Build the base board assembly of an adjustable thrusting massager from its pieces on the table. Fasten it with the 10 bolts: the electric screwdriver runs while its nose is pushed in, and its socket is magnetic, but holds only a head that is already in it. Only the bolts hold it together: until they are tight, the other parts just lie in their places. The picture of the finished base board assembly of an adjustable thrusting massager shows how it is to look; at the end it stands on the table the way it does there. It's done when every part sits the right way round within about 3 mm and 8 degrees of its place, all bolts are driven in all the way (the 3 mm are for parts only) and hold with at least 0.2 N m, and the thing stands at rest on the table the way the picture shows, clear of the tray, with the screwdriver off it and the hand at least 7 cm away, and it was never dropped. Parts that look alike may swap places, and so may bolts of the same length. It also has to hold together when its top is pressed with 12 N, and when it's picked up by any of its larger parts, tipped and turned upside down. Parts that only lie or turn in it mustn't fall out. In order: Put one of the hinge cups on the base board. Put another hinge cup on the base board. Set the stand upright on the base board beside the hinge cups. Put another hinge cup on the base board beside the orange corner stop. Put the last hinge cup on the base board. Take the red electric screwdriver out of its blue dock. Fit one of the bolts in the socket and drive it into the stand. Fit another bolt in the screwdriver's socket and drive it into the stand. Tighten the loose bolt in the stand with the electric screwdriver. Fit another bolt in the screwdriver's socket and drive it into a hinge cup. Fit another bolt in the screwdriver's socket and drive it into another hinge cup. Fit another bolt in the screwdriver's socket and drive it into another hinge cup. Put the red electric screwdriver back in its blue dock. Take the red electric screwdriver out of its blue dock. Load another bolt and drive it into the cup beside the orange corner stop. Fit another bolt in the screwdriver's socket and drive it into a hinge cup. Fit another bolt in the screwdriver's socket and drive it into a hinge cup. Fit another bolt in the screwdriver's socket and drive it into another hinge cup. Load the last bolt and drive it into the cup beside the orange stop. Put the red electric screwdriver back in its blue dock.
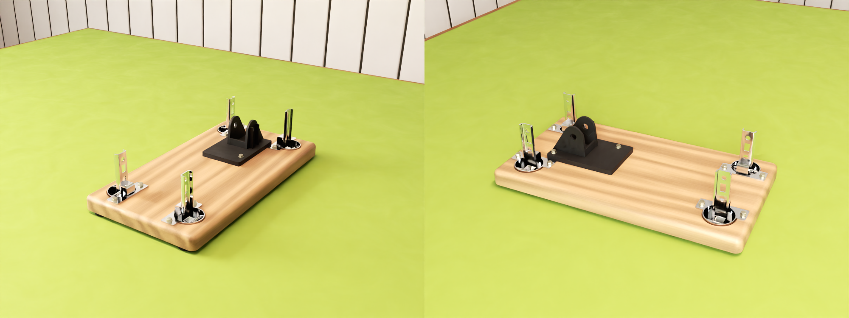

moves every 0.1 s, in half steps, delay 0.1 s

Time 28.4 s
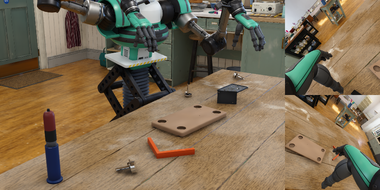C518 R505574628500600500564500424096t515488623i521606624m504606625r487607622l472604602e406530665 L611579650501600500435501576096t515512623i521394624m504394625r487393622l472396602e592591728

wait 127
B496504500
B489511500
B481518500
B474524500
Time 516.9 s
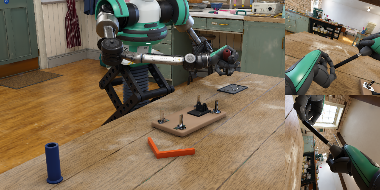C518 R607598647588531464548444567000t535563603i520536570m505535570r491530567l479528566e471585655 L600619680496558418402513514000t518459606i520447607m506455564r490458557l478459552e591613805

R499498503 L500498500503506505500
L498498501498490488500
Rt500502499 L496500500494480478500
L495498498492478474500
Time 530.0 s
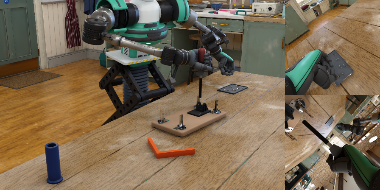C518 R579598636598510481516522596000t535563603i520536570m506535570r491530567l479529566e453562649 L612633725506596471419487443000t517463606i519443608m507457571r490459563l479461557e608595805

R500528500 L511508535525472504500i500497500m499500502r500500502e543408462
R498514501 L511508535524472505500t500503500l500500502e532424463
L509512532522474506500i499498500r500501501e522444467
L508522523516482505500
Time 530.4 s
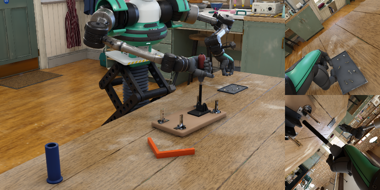C518 R579604636598510481516522596000t535563603i520536570m506535570r491530567l479529566e455566649 L614635733507599489433496426003t517466606i519440608m506457574r490459565l478461559e619576798

Rl499510481 L505526513510490501500r500501501
L501520506
hold
hold
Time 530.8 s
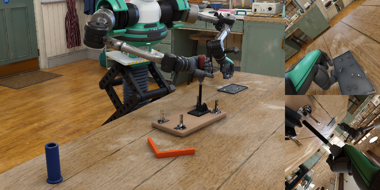C518 R579604636598510481517522596000t535563603i520536570m506535570r491530567l479528566e455566649 L615640735506600495438500422004t517467606i518439608m506457574r490460566l478461560e620574795

hold
hold
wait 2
Ri501507486
hold
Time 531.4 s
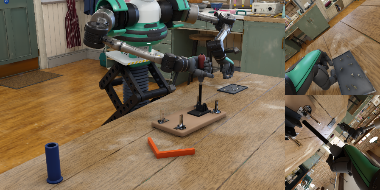C518 R579604636598510481517522596000t535563603i520536570m506535570r491530567l479528566e455566649 L615639735506600495438500422004t517467606i518439608m506457574r490460566l478461560e620574795

Rl500511482
hold
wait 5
Rl499510482
hold
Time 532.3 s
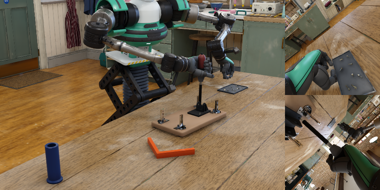C518 R579604636598510481517522596000t535563603i520536570m506535570r491530567l479529566e455566649 L615639735506600495438500422004t517467606i518439608m506457574r490460566l478461560e620574795

hold
hold
hold
hold
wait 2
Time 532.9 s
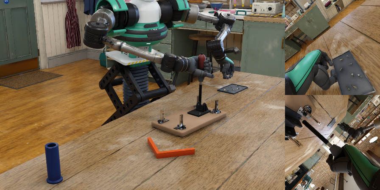C518 R579604636598510481517522596000t535563603i520536570m506535570r491530567l479529566e455566649 L615639735506600495438500422004t517467606i518439608m506457574r490460566l478461560e620574795

hold
hold
hold
hold
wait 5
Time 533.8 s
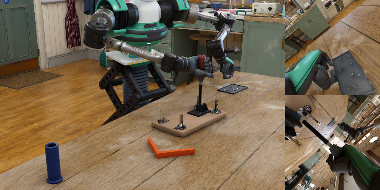C518 R579604636598510481517522596000t535563603i520536570m506535570r491530567l479529566e455566649 L615639735506600495438500422004t517467606i518439608m506457574r490460566l478461560e620574795

Ri500507487
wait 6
Rl499510482
Ri501507487m499507485
hold
hold
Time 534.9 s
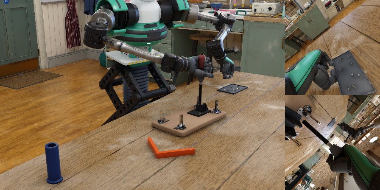C518 R579604636598510481517522596000t535563603i520537570m505535570r491530567l479528566e455566649 L615639735506600495438500422004t517467606i518439608m506457574r490460566l478461560e620574795

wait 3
R502502499m500507486
R502504499
hold
R501500502
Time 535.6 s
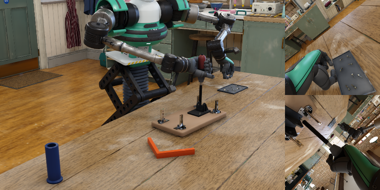C518 R580604635598510481517522596000t535563603i520537570m505535570r491530567l479528566e455566649 L615639735506600495438500422004t517467606i518439608m506457574r490460566l478461560e620574795

R501502502
hold
R500502500
R500502500
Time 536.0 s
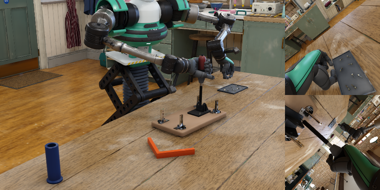C518 R580605635598510481517522596000t535563603i520536570m505535570r491530567l479528566e455567649 L615639735506600495438500422004t517467606i518439608m506457574r490460566l478461560e620574795

hold
hold
Rr499510483
Ri502507486
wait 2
Rl500511482
R501498502
R502496503i501507487
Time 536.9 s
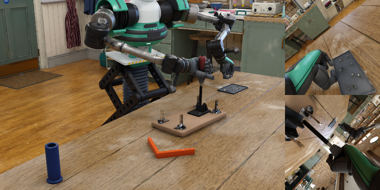C518 R580605635598510481516522596000t535563603i520536570m505535570r491530567l479528566e456566649 L615639735506600495438500422004t517467606i518439608m506457574r490460566l478461560e620574795

R502494503m500508486
hold
R500496500
R498500501
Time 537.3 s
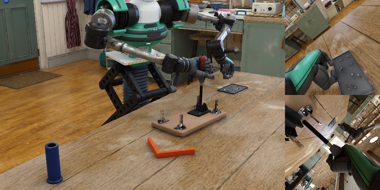C518 R580605636598510481516522596000t535563603i520537570m506535570r491530567l479529566e456566649 L615639735506600495438500422004t517467606i518439608m506457574r490460566l478461560e620574795

R498502501l499510482
R500502500
R500500500i500507487
hold
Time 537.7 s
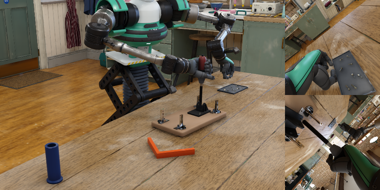C518 R580605636598510481517522596000t535563603i520537570m506535570r491530567l479529566e456567649 L615639735506600495438500422004t517467606i518439608m506457574r490460566l478461560e620574795

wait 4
R500500500m499508487
R500502500
R498504501
R498504501
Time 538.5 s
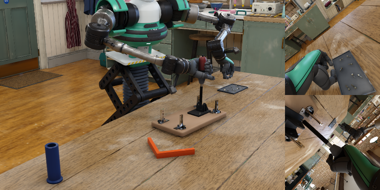C518 R580606636598510481517522596000t535563603i520537570m505535570r491530567l479529566e456567649 L615639735506600495438500422004t517467606i518439608m506457574r490460566l478461560e620574795

R500504500
R503504501i501507486
Rl499510483
hold
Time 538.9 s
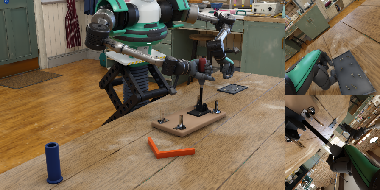C518 R581607636598510481516522596000t535563603i520537570m505535570r491530567l479529566e456568649 L615639735506600495438500422004t517467606i518439608m506457574r490460566l478461560e620574795

Rm500508486
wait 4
R500502500
R500506500
R498510501499500498500l499510482
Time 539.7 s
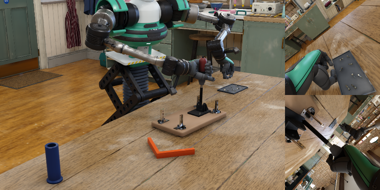C518 R581607636598510481516522596000t535563603i520537570m505535570r491530567l479529566e456568649 L615639735506600495438500422004t517467606i518439608m506457574r490460566l478461560e620574795

R498510501
R499510498
R499510498501500497500
hold
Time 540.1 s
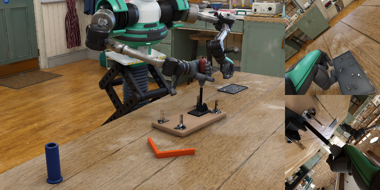C518 R581608636598510481516522596000t535563603i520537570m505535570r491530567l479529566e457568649 L615639735506600495438500422004t517467606i518439608m506457574r490460566l478461560e620574795

R498510501
R500510500498500497500
hold
hold
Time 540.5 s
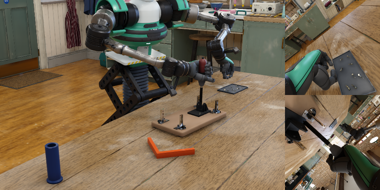C518 R581608636598510481517522596000t535563603i520537570m505535570r491530567l479529566e457568650 L615639735506600495438500422004t517467606i518439608m506457574r490460566l478461560e620574795

R500510500
Rl500510482
hold
Ri502507487
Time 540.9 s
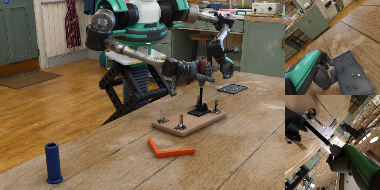C518 R581608636598510481517522596000t535563603i520537570m505535570r491530567l479529566e457568650 L615639735506600495438500422004t517467606i518439608m506457574r490460566l478461560e620574795

R498510501m500507486
hold
Ri501507487
R499512498
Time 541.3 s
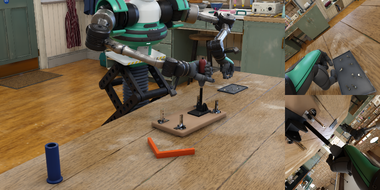C518 R581608636598510481517522596000t535563603i520537570m505535570r491530567l479529566e457569650 L615639735506600495438500422004t517467606i518439608m506457574r490460566l478461560e620574795

hold
hold
R500510500
hold
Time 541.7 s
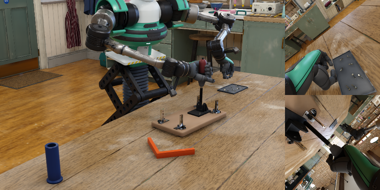C518 R581609636598510481517522596000t535563603i520537570m505535570r491530567l479529566e457569650 L615639735506600495438500422004t517467606i518439608m506457574r490460566l478461560e620574795

hold
R498512501
hold
Rl499510482
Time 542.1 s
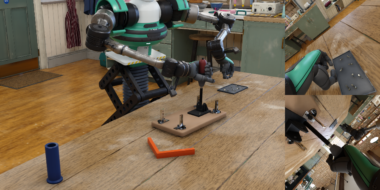C518 R581609636598510481517522596000t535563603i520537570m505535570r491530567l479529566e457569650 L615639735506600495438500422004t517467606i518439608m506457574r490460566l478461560e620574795

hold
hold
hold
hold
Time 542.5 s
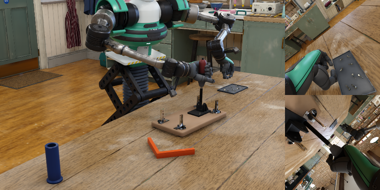C518 R580609636598510481517522596000t535563603i520537570m505535570r491530567l479529566e457569650 L615639735506600495438500422004t517467606i518439608m506457574r490460566l478461560e620574795

R500510500501500497500
R500510500500500500500
R500510500500500500500
R498510501
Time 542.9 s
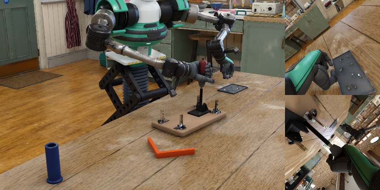C518 R581609636598511481516522596000t535563603i520537570m505535570r491530567l479529566e457569650 L615639735506600495438500422004t517467606i518439608m506457574r490460566l478461560e620574795

Ri500507487
R497512499
hold
hold
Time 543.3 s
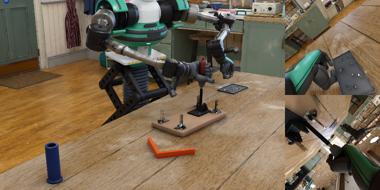C518 R581609636598511481516522596000t535563603i519537570m505535570r491530567l479529566e457569650 L615639735506600495438500422004t517467606i518439608m506457574r490460566l478461560e620574795

hold
Ri501507487
hold
Rl500510482
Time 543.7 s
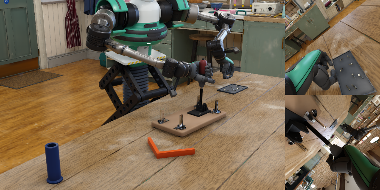C518 R581609636598511481516522596000t535563603i520537570m505535570r491530567l479529566e457569650 L615639735506600495438500422004t517467606i518439608m506457574r490460566l478461560e620574795

Re483610535
hold
hold
hold
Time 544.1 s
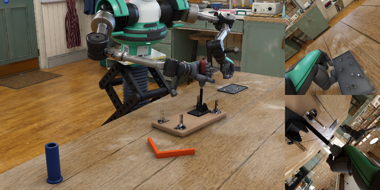C518 R581610636598511482516522596000t535563603i520537570m505535570r491530567l479529566e456579652 L615639735506600495438500422004t517467606i518439608m506457574r490460566l478461560e620574795

Ri501507487
hold
R496510500m500508487
R488502500502500492500
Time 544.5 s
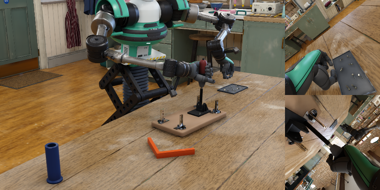C518 R581609636598511481516522596000t535563603i520537570m505535570r491530567l479529566e455582654 L615639735506600495438500422004t517467606i518439608m506457574r490460566l478461560e620574795

R480492497503500485500
R470490496503500477500
R465492495505500472500
R462496494504500470500
